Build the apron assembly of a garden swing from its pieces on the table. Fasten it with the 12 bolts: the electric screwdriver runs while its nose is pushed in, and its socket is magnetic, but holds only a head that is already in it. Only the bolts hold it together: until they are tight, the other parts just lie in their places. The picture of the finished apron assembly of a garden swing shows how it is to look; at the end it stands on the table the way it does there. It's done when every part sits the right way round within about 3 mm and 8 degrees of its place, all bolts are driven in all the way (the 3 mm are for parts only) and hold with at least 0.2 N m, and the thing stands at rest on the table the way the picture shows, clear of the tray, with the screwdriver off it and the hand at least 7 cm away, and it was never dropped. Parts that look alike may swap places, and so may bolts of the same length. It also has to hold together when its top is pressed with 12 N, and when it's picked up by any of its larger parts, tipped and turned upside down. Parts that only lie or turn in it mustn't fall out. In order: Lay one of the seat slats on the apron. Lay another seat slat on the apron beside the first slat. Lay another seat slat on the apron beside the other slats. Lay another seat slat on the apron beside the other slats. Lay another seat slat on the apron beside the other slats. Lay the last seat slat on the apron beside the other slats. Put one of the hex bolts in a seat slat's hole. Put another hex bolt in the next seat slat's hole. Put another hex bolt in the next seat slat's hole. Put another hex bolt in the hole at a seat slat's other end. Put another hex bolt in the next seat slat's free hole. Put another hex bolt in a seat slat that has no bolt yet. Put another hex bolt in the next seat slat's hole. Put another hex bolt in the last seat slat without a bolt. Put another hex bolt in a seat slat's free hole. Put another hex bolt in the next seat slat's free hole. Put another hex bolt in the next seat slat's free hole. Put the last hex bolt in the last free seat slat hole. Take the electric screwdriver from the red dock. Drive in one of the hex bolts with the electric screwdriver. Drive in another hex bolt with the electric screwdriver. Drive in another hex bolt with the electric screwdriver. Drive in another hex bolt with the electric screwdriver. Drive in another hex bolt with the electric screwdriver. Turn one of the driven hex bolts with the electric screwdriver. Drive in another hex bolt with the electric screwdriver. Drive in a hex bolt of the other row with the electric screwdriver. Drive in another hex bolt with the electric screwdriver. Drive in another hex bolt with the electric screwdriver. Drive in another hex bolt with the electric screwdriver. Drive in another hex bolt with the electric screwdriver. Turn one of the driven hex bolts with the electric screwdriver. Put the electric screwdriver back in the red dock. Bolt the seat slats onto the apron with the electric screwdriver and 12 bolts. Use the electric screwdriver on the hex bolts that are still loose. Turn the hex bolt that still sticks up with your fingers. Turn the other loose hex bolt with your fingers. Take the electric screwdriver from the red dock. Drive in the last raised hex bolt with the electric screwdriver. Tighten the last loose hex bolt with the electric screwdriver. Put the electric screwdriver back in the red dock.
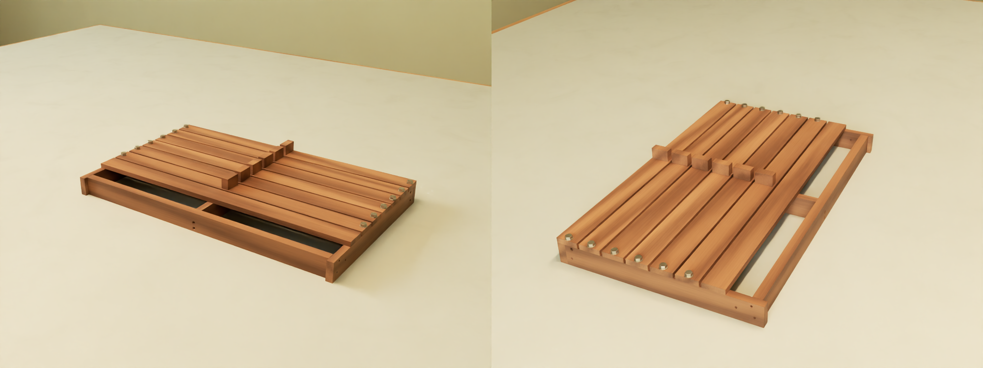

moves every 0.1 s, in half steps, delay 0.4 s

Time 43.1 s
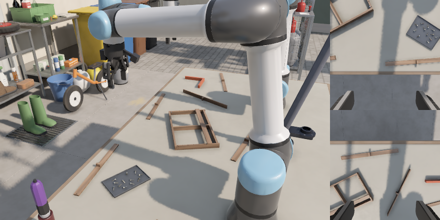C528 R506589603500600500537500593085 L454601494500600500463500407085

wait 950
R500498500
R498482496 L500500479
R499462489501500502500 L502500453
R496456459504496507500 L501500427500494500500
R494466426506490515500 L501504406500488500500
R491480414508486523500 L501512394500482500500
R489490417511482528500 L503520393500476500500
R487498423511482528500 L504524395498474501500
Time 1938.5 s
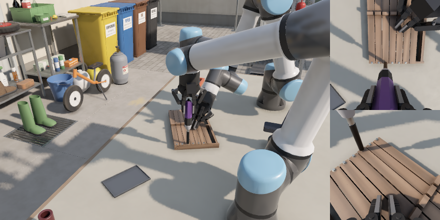C528 R530662518459578454425500566010 L521626487500600500600500508027

hold
hold
hold
hold
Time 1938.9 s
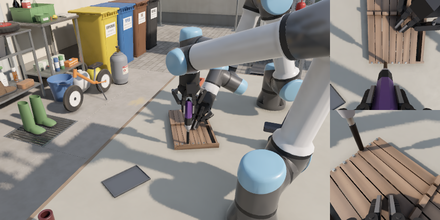C528 R530662518459578454425500566010 L521626487500600500600500508027

hold
hold
hold
hold
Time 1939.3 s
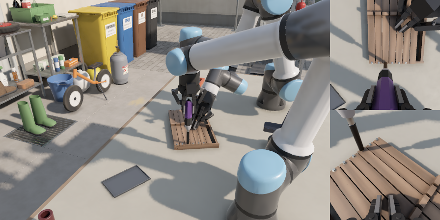C528 R530662518459578454425500566010 L521626487500600500600500508027

hold
hold
hold
hold
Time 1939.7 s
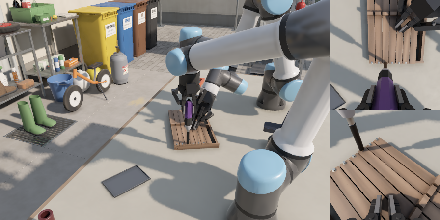C528 R530662518459578454425500566010 L521626487500600500600500508027

hold
hold
hold
hold
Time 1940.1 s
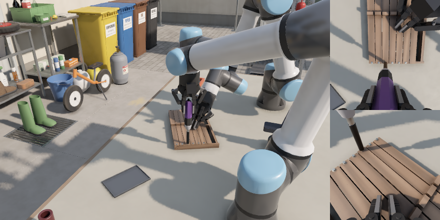C528 R530662518459578454425500566010 L521626487500600500600500508027

hold
hold
hold
hold
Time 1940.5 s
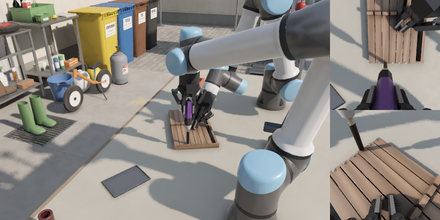C528 R530662518459578454425500566010 L521626487500600500600500508027

hold
hold
hold
hold
